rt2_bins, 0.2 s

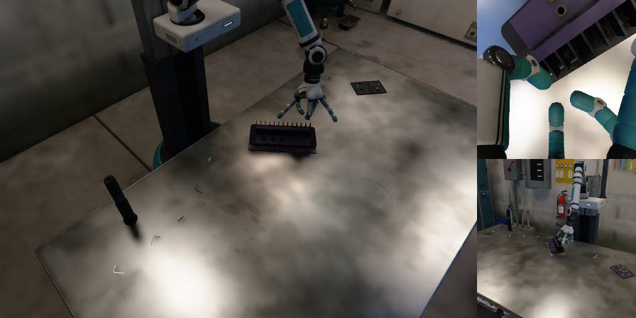R 644 104 99, 18 -23 -96, -61 74 -29, 30, tips 0 -21 131, 111 -36 131, 14 19 131, -14 20 131, -109 -36 132. Base. Camera 1129 -772 973, -46 46 -76, 71 70 -1

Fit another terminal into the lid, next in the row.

0 129 131 130 132 131 128 202 128 128 128 128 128 128 128 128 128 128 128 128 128 128 128 128 128 128
